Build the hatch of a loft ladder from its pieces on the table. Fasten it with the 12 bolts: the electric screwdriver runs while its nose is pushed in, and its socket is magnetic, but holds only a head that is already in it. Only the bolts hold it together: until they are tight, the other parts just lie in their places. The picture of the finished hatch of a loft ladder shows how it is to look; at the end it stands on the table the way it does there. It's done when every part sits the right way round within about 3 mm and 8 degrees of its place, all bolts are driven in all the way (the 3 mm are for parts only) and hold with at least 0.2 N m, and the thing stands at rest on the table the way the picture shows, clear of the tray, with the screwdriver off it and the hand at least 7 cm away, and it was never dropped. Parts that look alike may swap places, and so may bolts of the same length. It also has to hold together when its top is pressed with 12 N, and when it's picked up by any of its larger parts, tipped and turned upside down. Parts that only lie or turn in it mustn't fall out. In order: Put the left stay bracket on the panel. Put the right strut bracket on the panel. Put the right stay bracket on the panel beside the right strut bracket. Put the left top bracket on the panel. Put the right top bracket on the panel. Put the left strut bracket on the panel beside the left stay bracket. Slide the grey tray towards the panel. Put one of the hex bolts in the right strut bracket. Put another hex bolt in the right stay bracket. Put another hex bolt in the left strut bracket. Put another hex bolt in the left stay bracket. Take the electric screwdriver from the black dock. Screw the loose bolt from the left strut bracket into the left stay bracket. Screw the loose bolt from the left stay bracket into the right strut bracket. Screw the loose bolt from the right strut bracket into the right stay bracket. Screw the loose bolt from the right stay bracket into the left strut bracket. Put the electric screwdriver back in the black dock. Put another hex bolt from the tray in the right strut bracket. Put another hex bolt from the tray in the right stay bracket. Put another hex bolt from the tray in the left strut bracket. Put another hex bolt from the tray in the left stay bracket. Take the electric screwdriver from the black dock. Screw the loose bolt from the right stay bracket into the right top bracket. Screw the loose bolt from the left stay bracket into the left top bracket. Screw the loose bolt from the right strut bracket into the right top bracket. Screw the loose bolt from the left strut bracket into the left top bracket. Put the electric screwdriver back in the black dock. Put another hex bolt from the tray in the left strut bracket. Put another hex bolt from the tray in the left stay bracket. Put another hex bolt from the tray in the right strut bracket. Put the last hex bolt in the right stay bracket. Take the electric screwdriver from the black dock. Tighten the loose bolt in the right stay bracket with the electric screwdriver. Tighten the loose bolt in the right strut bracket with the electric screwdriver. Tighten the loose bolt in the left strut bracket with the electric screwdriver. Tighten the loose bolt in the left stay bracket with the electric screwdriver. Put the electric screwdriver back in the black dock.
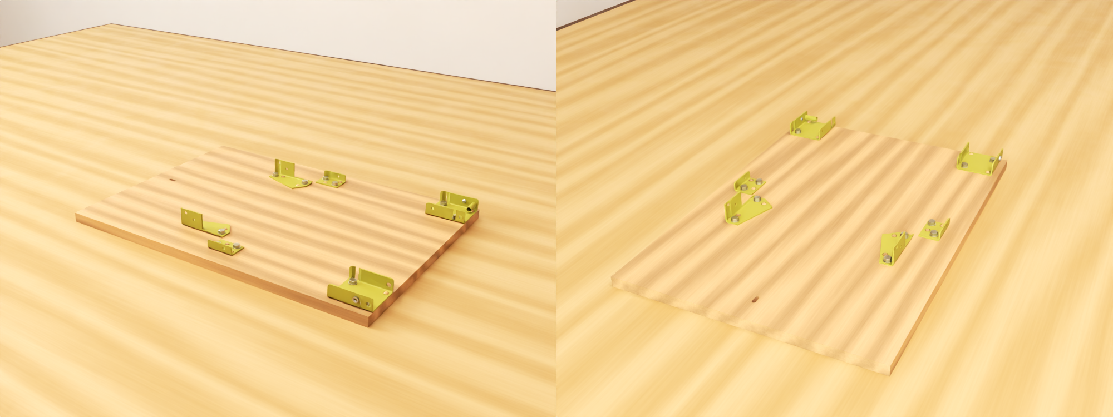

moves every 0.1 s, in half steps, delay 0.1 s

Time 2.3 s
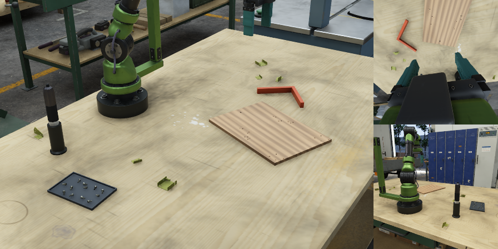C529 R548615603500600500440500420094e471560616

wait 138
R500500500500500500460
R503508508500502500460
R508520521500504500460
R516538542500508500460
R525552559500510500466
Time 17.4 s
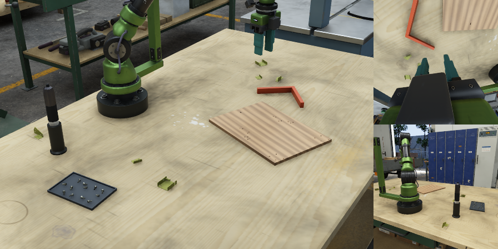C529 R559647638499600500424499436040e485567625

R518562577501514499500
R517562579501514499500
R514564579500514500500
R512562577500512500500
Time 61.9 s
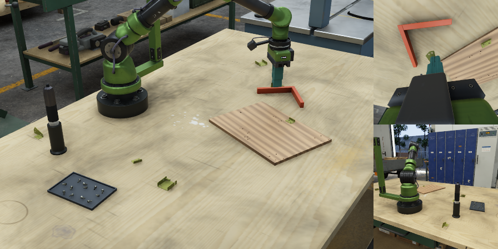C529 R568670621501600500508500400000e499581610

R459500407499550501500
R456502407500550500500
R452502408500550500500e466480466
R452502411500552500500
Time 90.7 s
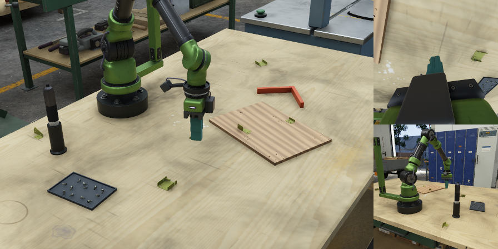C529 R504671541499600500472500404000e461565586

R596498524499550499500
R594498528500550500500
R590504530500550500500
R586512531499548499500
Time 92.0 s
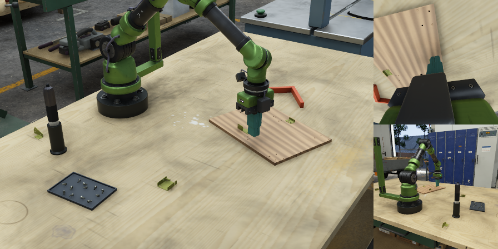C529 R542676554500600500416500446000e486577589

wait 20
R499502501
R496506507
R491510516
R487512520
R487514523
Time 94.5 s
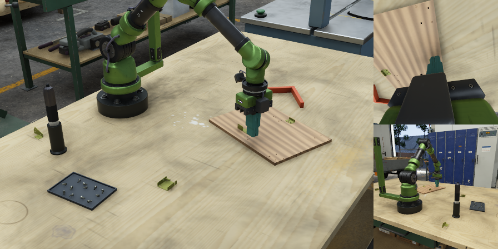C529 R541677555500600500416500446000e486576590

R488516522
R492516514
R496514507
R497510503
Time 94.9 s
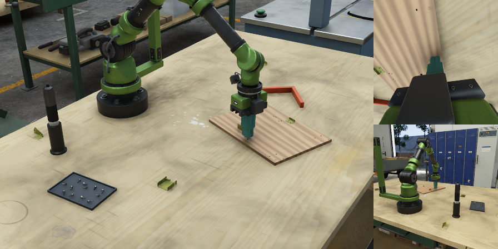C529 R538680560500600500416500446000e485575591

R497506500
R499504499
hold
hold
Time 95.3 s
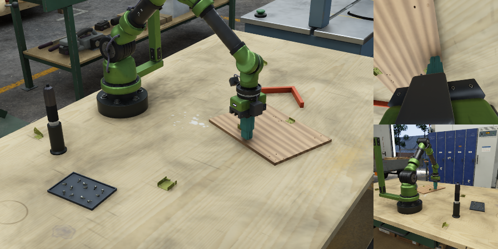C529 R538682560500600500416500446000e485575591

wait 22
R500502500
R500504500
R500504500
R500504500
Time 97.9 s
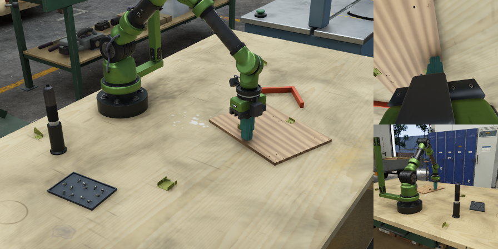C529 R538682560500600500416500446000e486576591

R501504499
R500504500
R501504501
hold
R499504501
hold
R497504500
R499502499
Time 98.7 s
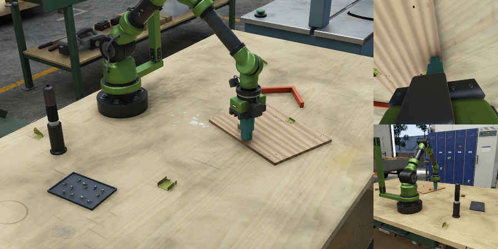C529 R538683560500600500416500446000e486576591

R499502499
R500502497
hold
hold
R500502500
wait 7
R500502500500500500514
R500502500500500500511
hold
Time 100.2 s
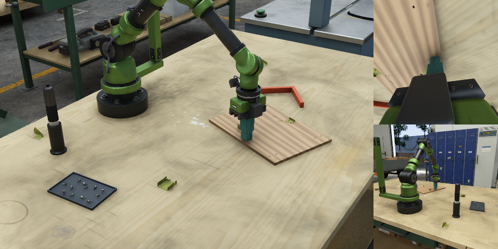C529 R538683560500600500416500446000e486576591

hold
hold
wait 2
R501498499
R500494500
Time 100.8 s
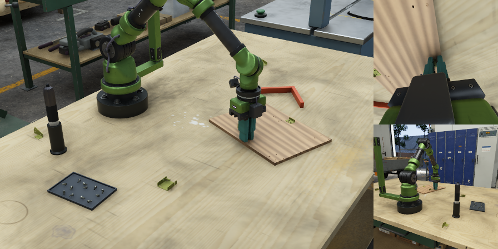C529 R538683560500600500416500446011e486576591

R500488500
R500482500500500500525
R500474500
R500472500
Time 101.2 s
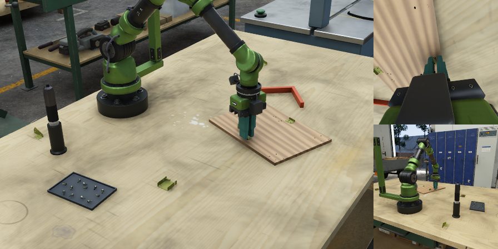C529 R538680560500600500416500446012e485575591

R500482500
R500494500
R501498499
hold
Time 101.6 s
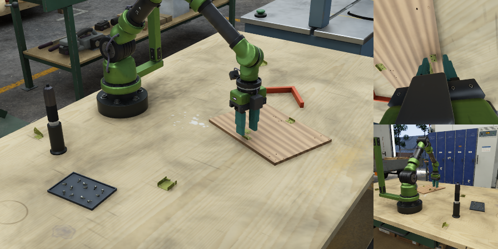C529 R538676560500600500416500446036e483573592

hold
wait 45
R496498496500496500476
R488492486497486500500
R478486471496472499500
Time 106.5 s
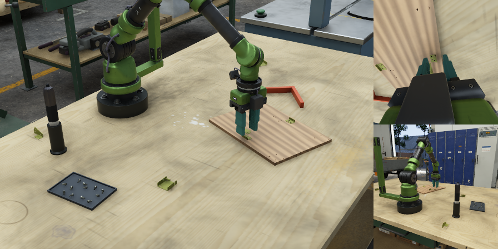C529 R537676559500600500417500445036e483573592

R466480454496456496500
R456482442497444494500
R453490436497438494500
R447496437496438493500
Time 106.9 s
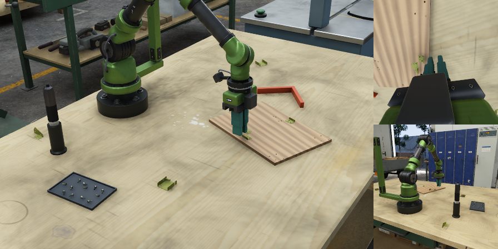C529 R530673550503600497437500422012e476571589

R441498437496438493500
R440498438497436494500
R440498438498436493500
R441500440500436492500
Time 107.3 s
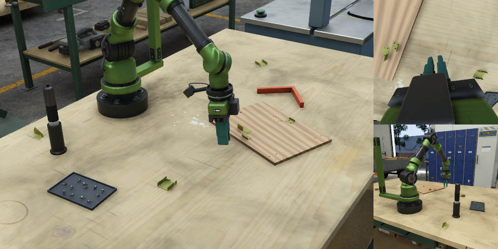C529 R518672536510600498480500402012e466570581

R440500441500436492500
R437500441501436493500
R436498440501436493500
R436504443503436494500
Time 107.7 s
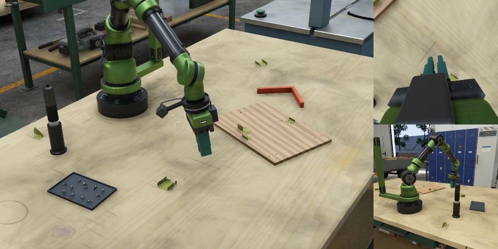C529 R504672523516599504528500404012e454573572

R436512445504436493500
R440518450505440494500
R446522458504448496500
R462520470503464497500
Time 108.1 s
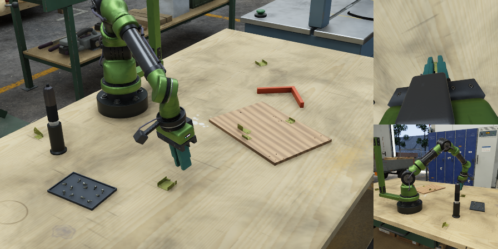C529 R491674511516598515568500427012e445582561

R480512484501482499500
R493504493500492500500
hold
R500500500
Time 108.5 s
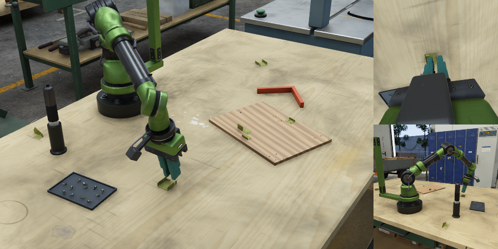C529 R485677507515597520580500441012e443588557

hold
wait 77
R500504500
R500510500
R500518500
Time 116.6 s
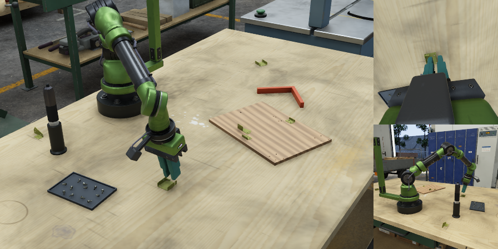C529 R485677507514597519581500441012e443588557

R500526500
R500528500
R501522499
R501518499
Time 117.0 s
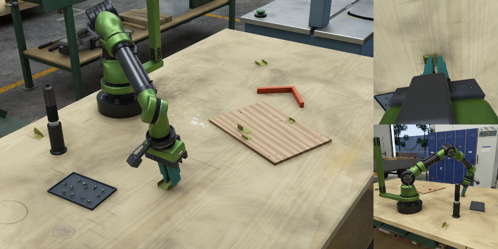C529 R485682506514597519581500441012e444590556

R499512499
R499508499
R500504500
hold
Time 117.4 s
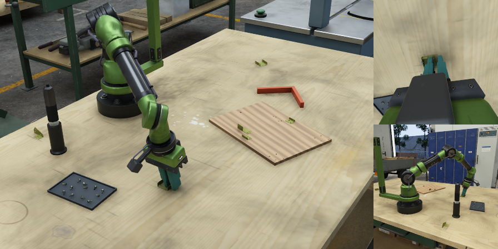C529 R485685506514597519581500441012e444591555

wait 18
R500502503
R500498503
R500496503
R500496500
hold
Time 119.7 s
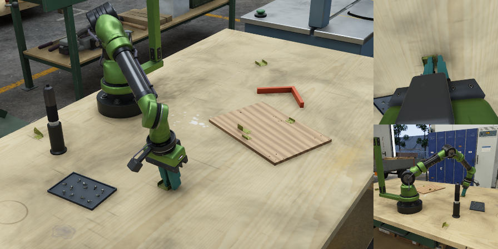C529 R485684507514597519581500441012e444591555

hold
R500500500500500500488
hold
hold
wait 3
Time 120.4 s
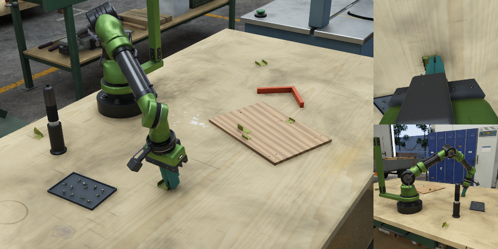C529 R485684507514597519580500441001e444591555

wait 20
R500500500
R500494500
R503484500
R510472501500504500500
